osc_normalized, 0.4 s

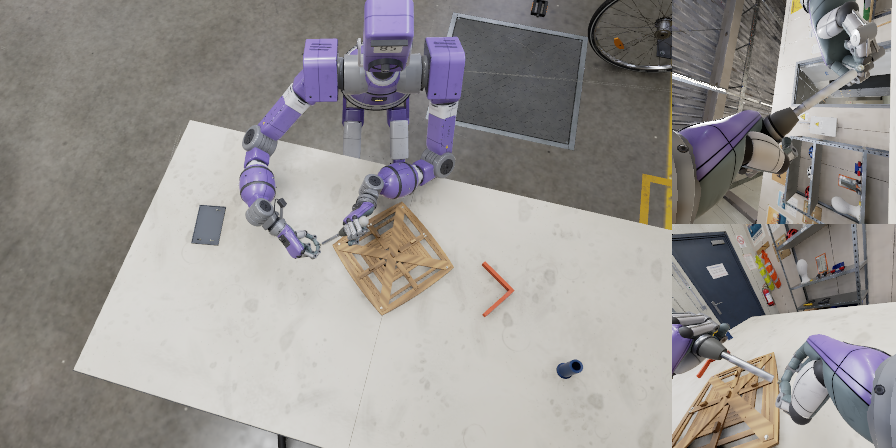R 559 -199 114, -14 81 -58, 99 17 0, 0, tips 18 41 106, 19 54 107, 6 45 63, -10 43 56. L 599 -71 213, 97 23 -13, -25 68 -69, 0, tips 35 -64 102, 20 -38 67, 5 -37 66, -10 -35 60. Base. Camera 1170 -88 1689, -40 -4 -92, -1 100 -3

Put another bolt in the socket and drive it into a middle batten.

[-0.007, 0.028, 0.030, 0.000, 0.000, 0.000, 1.00, 0.000, 0.000, 0.000, 0.000, 0.000, 0.000, 0.000, 0.000, 0.000, 0.000, 0.000, 0.006, 0.000, 0.000, 0.000, 0.000, 0.000, 0.000, 1.00, 0.000, 0.000, 0.000, 0.000, 0.000, 0.000, 0.007, -0.004, 0.004, 0.000, 0.000, 0.000, 0.000, 0.000, 0.000]
